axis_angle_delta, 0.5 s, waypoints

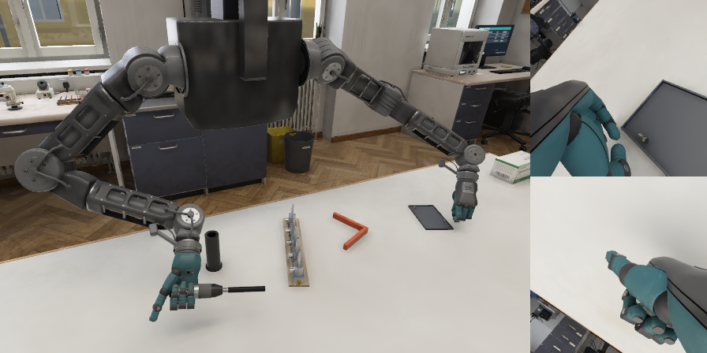R 391 -290 121, 96 -24 16, 12 -16 -98, 0, tips 64 96 80, 22 33 65, 5 30 59, -11 30 63. L 300 669 22, 0 0 -100, -74 67 0, 1, tips 17 -35 106, 18 -58 108, 6 -43 74, -10 -40 66. Base. Camera 903 -335 685, -80 37 -46, 42 91 1

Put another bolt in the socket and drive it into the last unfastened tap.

right position: 0.1 -0.3 0.2; rotation: -0.94 0.09 0.32 3.5; thumb: -0.1 0.1 0.0; index: 0.0 0.3 -0.3; middle: 0.0 0.5 -0.2; ring: -0.1 0.4 -0.5
left position: 0.0 0.0 0.0; gripper: 0.1; thumb: 0.0 0.0 0.0; index: 0.0 0.0 0.0; middle: 0.0 0.0 -0.1; ring: 0.0 0.0 0.0
